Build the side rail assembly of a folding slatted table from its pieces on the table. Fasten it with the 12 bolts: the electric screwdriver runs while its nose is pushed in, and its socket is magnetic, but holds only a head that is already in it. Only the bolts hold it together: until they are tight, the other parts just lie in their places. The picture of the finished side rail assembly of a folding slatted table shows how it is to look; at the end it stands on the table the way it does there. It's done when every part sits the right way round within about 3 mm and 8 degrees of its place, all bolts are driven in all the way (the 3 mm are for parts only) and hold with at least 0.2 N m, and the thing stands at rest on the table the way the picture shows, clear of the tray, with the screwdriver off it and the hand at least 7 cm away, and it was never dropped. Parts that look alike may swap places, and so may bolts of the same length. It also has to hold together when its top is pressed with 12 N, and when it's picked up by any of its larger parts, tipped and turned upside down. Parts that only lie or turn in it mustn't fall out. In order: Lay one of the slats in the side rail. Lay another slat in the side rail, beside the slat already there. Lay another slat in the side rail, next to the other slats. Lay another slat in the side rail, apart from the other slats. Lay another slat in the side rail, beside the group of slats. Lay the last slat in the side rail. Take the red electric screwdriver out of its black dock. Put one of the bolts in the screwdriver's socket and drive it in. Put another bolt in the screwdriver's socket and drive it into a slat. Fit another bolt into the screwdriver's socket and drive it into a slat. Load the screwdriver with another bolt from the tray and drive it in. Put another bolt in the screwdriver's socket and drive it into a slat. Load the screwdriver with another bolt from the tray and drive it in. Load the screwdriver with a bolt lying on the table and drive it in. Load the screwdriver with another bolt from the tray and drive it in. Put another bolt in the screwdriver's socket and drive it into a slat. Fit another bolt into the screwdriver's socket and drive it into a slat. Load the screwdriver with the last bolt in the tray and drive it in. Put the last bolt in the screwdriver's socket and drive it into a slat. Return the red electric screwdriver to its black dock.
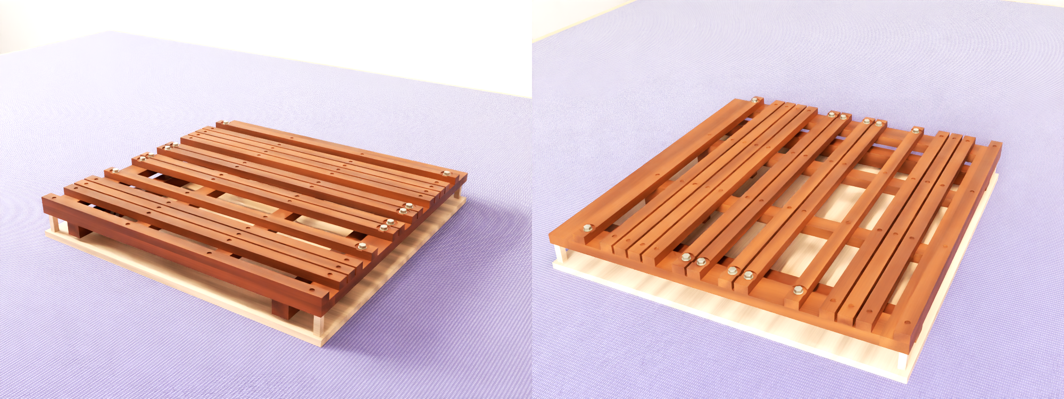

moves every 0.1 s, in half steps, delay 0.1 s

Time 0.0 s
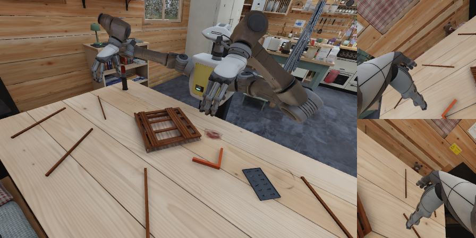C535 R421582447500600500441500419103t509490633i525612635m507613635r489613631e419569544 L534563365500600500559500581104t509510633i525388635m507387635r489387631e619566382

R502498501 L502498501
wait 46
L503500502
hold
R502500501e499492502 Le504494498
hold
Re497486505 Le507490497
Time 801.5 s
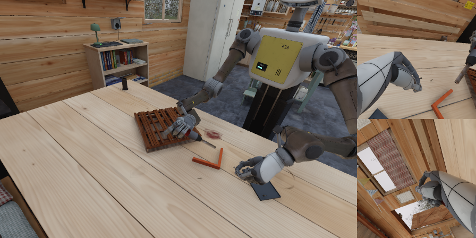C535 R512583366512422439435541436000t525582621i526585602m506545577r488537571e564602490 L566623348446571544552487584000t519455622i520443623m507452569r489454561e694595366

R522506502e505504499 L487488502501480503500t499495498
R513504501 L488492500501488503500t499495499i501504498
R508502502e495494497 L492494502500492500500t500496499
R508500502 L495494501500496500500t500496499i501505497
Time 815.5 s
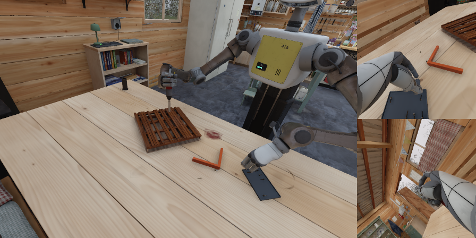C535 R509568431577475442437467430000t525582621i526584602m506545577r488537571e544603542 L587639367487596523587500549000t518459622i519439624m507453580r489456571e705585362

R501492522 L503510502
R501494514499498502500 L502508501
R501496510
R502496508501500503500 L502502501
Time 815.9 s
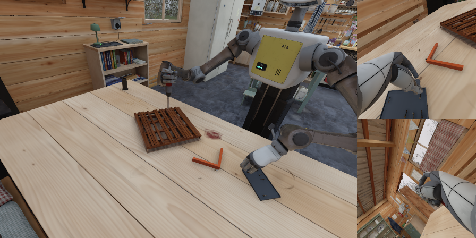C535 R509567434578475442438465430000t525582621i526584602m506545577r488537571e544603543 L587641367487596523587500549000t518459622i519439624m507453580r489456571e705586363

hold
R502496504499500502500 L502500501
R501496503
hold
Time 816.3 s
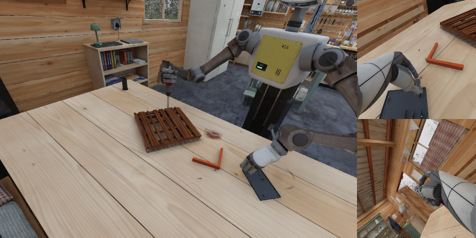C535 R509567435578476442438465430000t525582621i526584602m506545577r488537571e544604544 L587641367487596523587500549000t518459622i519439624m507453580r489456571e705586363

R501496503501500503500
hold
hold
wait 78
L500498500500502500500
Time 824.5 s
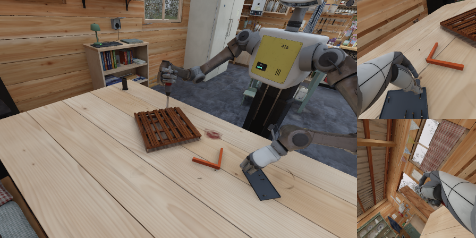C535 R509567435578476442438465430000t525582621i526584602m506545577r488537571e543603544 L587641367487596523587500549000t518459622i519439624m507453580r489456571e705586363

L487496490500508500500
L475494480498516499500
R502498501 L467490473498526499500
L466486471500534500500
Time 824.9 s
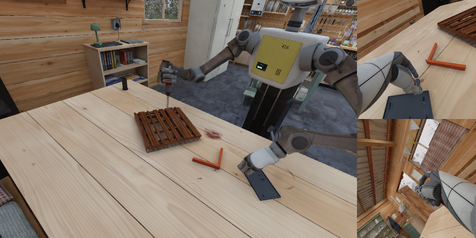C535 R509567435578476442438465430000t525582621i526584602m506545577r488537571e543603544 L583641364490597523591500542000t518459622i519439624m507453580r489456571e702584361

L466484471502538501500
L468484472500538500500
L468484472499538502500
L468482472499538502500
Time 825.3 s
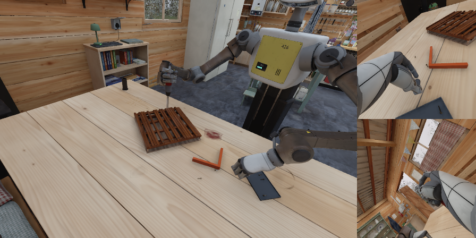C535 R509567435578476442438465430000t525582621i526584602m506545577r488537571e543603544 L575638357497597526599500512000t518459622i519439624m507453580r489456571e689570352

L467482473500538500500
L464484474500538500500
L464484474500538500500
L466484475500538500500
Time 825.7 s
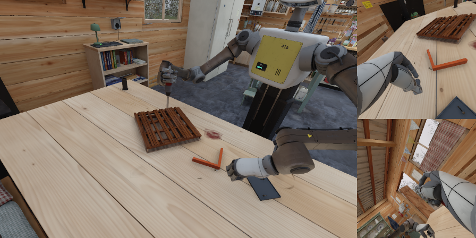C535 R509567435578476442438465430000t525582621i526584602m506545577r488537571e543603544 L568636351504597526599500484000t518460622i519439624m507453580r489456571e674567350

L466486475498540499500
L465492472498540499500
L469508477498536499500
L478520482500532500500
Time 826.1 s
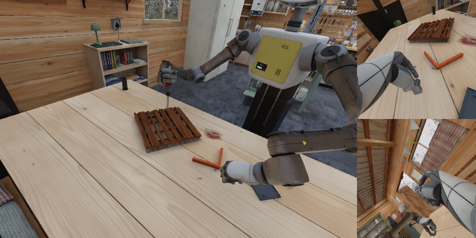C535 R509567435578476442438465430000t525582621i526584602m506545577r488537571e543603544 L561635345511596524590500457000t518460622i519439624m507453580r489456571e656568354

L489524491500520500500
L498520499498508499500
L503514502
L503508502497502501500
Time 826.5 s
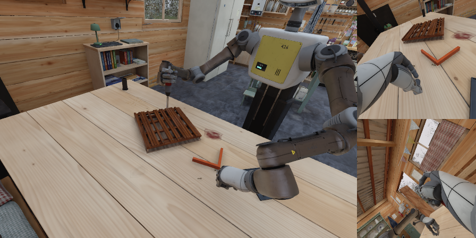C535 R509567435578476442438465430000t525582621i526584602m506545577r488537571e544603544 L560640344514596523586500449000t518460622i519439624m507453580r489456571e648570357

L502506501
L502504501
hold
hold
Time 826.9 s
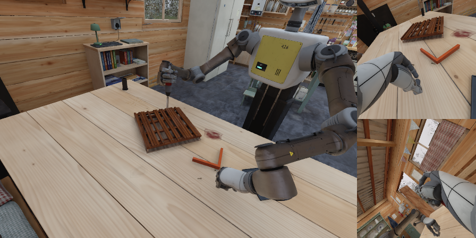C535 R508567435578476442438465430000t525582621i526584602m506545577r488537571e544603544 L559641343513597522585500448000t518460622i519439624m507453580r489456571e647570357

L502498501
hold
hold
hold
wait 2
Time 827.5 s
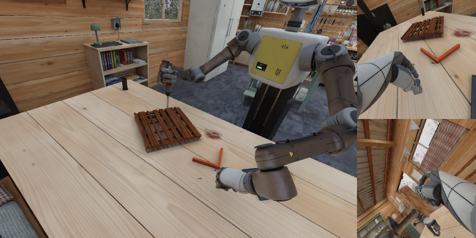C535 R509567435578476442438465430000t525582621i526584602m506545577r488537571e544603544 L559641343513597522585500448000t518460622i519439624m507453580r489456571e647570357

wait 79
L508496502500492500500
L516494500500482500500
L522494499500472500500e551496481
L519494500500466500500
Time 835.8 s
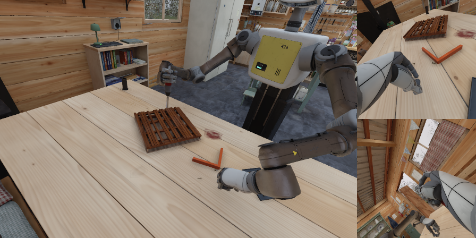C535 R509567435578476442438465430000t525582621i526584602m506545577r488537571e543603544 L562641343511597523591500458000t518460622i519439624m507453580r489456571e655570355

L518494501500464500500
L518492501500464500500
L516492500499464502500
L516492500501462503500
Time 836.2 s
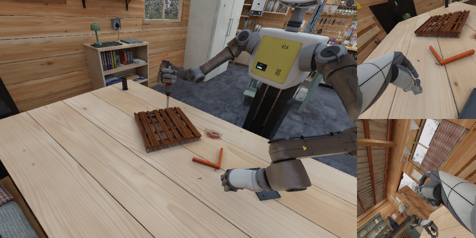C535 R509567435578476442438465430000t525582621i526584602m506545577r488537571e543603544 L564640343506597525598499480000t518460622i519439624m507453580r489456571e664569352

L518494501502464501500
L518494501500464500500
L515492502499464502500
L517492503500464500500
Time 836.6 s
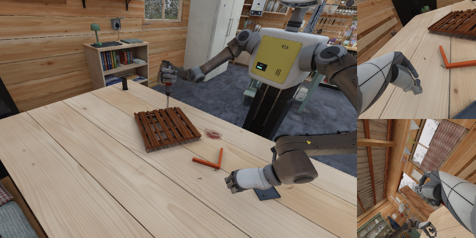C535 R509567435578476442438465430000t525582621i526584602m506545577r488537571e543603544 L568639342498597526599499511000t518460622i519439624m507453580r489456571e677566350

L517492503500464500500
L517496503500464500500
L515498502501464503500
L513502501501466503500e522526511
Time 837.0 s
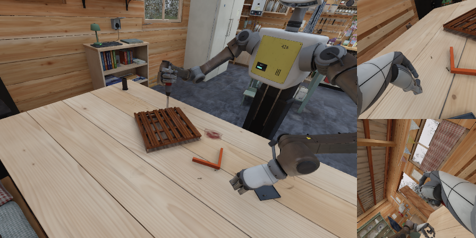C535 R509567435578476442438465430000t525582621i526584602m506545577r488537571e543603544 L571638342491597524593500536000t518460622i519439624m507453580r489456571e685569351

L510508503500476500500
L505512503500488500500
L503512502500494500500
L502508501
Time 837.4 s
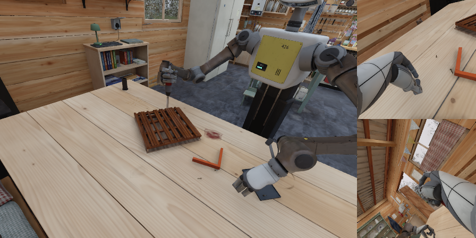C535 R509567435578476442438465430000t525582621i526584602m506545577r488537571e543603544 L572640342488597523588500547000t518460622i519439624m507453580r489456571e687573353

L501504503
L501502503
hold
hold
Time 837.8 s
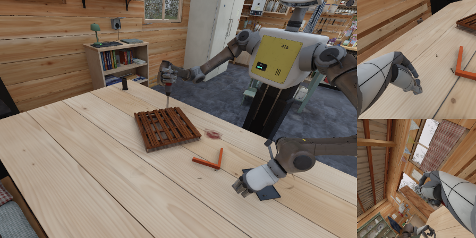C535 R509567435578476442438465430000t525582621i526584602m506545577r488537571e543603544 L572641342488597523588500548000t518460622i519439624m507453580r489456571e687573353

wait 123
L497500510500504500500t500501500i500499500
L488500521501510498500
L478498529500520496500t499502500i499498500
L476496532501528494500
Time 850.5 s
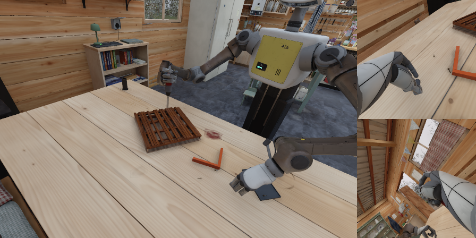C535 R509567435578476442438465430000t525582621i526584602m506545577r488537571e543603544 L569642346491597524591498541000t518461622i519437624m507453580r489456571e684572353

L476496532501534494500t499503500i499498500
L476494532504536493500
L474492531504538493500t500503500i500498500
L476492532502538492500
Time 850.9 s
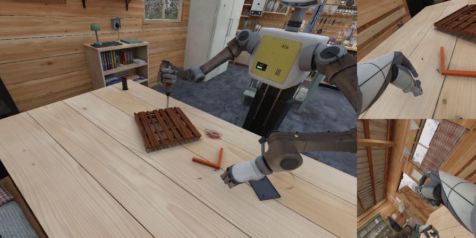C535 R509567435578476442438465430000t525582621i526584602m506545577r488537571e543603544 L564641352503596527598493516003t517464622i519435624m507452580r489456571e673567351

L475492534502536492500t500502500i500498500
L476492537502536492500
L475494534502536492500
L476496532504536493500
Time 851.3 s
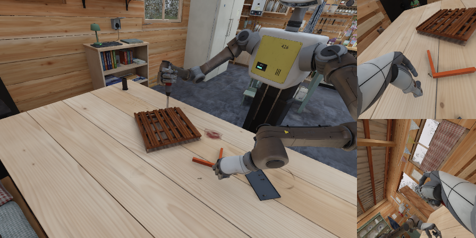C535 R509567435578476442438465430000t525582621i526584602m506545577r488537571e544603544 L559641359515595527599487489006t517465622i519434624m507452580r489456571e661566352

L477504531503536495500
L482516526501534494500
L489522519501526494500
L497518510502514497500
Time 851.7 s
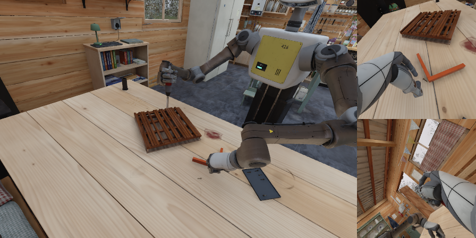C535 R508567435578476442438465430000t525582621i526584602m506545577r488537571e543603544 L555644364525594524592484466006t517465622i519433624m507452580r489456571e648569356

R503496502 L502514504
L503512502
L502508501e488500504
L502504501
